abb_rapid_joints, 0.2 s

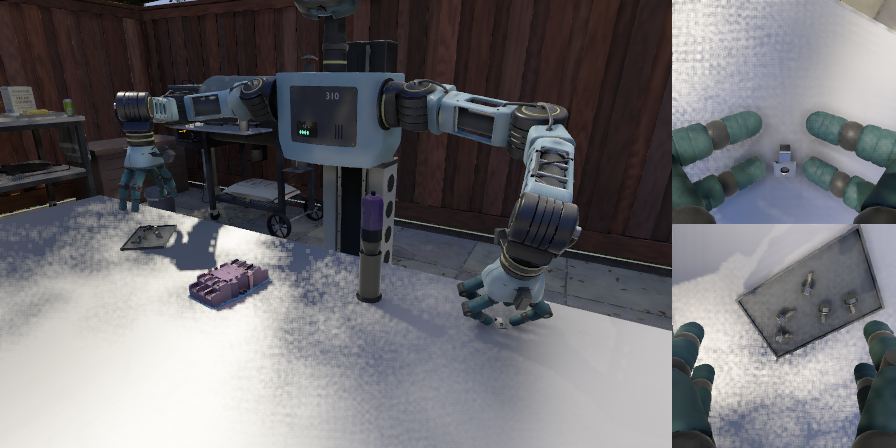R joints 52 77 -50 119 84 -96 29, 401 -330 91, 0 0 -100, 99 17 0, 112, tips 19 -66 131, 19 66 131, -19 66 131, -19 -66 131. L joints 66 76 -81 74 99 -97 -66, 369 494 3, -37 -19 -91, -46 89 0, 26, tips 19 21 109, 19 -21 109, -19 -21 109, -19 21 109. Torso joints 590. Base. Camera 1003 543 375, -82 -46 -34, -49 87 1
T_ROB_R: MoveAbsJ [51.7,77.2,-49.7,119.4,84.3,-96.2,29.2], vmax, fine, tool0;
T_ROB_R: g_MoveTo 111.7;
T_ROB_R: Set_thumb [18.6,-65.9,131.1];
T_ROB_R: Set_index [18.6,65.8,131.2];
T_ROB_R: Set_middle [-18.6,65.8,131.2];
T_ROB_R: Set_ring [-18.6,-65.8,131.2];
T_ROB_L: MoveAbsJ [66.3,76.0,-81.2,73.8,98.7,-96.9,-65.8], vmax, fine, tool0;
T_ROB_L: g_MoveTo 25.7;
T_ROB_L: Set_thumb [18.6,20.9,108.7];
T_ROB_L: Set_index [18.6,-21.0,108.9];
T_ROB_L: Set_middle [-18.6,-20.8,108.7];
T_ROB_L: Set_ring [-18.6,21.2,108.8];
Set_torso [590.0];
Set_base [0.0,0.0,0.0];

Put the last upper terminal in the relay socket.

T_ROB_R: MoveAbsJ [51.8,77.0,-49.7,119.3,84.3,-96.3,29.2], vmax, fine, tool0;
T_ROB_R: Set_thumb [18.6,-65.8,131.2];
T_ROB_R: Set_index [18.6,65.7,131.2];
T_ROB_R: Set_middle [-18.6,65.7,131.2];
T_ROB_R: Set_ring [-18.6,-65.7,131.2];
T_ROB_L: MoveAbsJ [66.1,75.6,-81.3,73.2,98.7,-96.8,-66.1], vmax, fine, tool0;
T_ROB_L: g_MoveTo 16.4;
T_ROB_L: Set_thumb [18.6,15.9,108.7];
T_ROB_L: Set_index [18.6,-16.0,108.9];
T_ROB_L: Set_middle [-18.6,-15.9,108.8];
T_ROB_L: Set_ring [-18.6,16.1,108.9];
Set_base [0.0,0.1,0.0];
